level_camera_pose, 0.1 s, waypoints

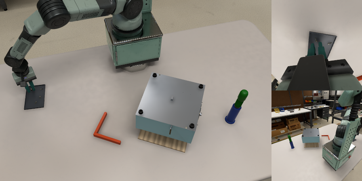R -536 1052 844, 0 100 0, 87 0 49, 14. Camera 1085, 0 78 62, 100 0 0
R366763461500600500587500549014

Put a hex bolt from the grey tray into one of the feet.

R366767461500600500586500550010
